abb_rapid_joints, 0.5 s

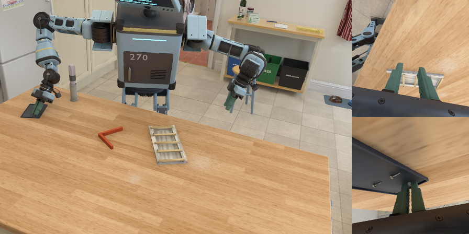R joints 103 114 -136 124 -8 -37 -74, 242 -580 780, 54 -34 -77, 54 84 0, 6. L joints 64 76 -38 109 99 -87 -64, 422 383 951, 0 -35 -94, 100 -3 1, 30. Torso joints 439. Base. Camera 1827 -47 1665, -87 11 -48, 8 99 8
T_ROB_R: MoveAbsJ [103.2,114.1,-136.4,123.8,-7.9,-36.7,-73.8], vmax, fine, tool0;
T_ROB_R: g_MoveTo 6.0;
T_ROB_L: MoveAbsJ [63.5,75.5,-37.8,108.7,98.7,-87.4,-63.7], vmax, fine, tool0;
T_ROB_L: g_MoveTo 29.8;
Set_torso [439.3];
Set_base [0.0,0.0,0.0];

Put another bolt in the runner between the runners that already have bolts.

T_ROB_R: MoveAbsJ [95.4,112.3,-121.2,134.6,12.8,-43.1,-79.4], vmax, fine, tool0;
T_ROB_R: g_MoveTo 0.0;
T_ROB_L: MoveAbsJ [63.4,75.4,-37.9,108.6,98.6,-87.3,-63.7], vmax, fine, tool0;
Set_torso [440.2];
Set_base [0.0,0.1,0.0];
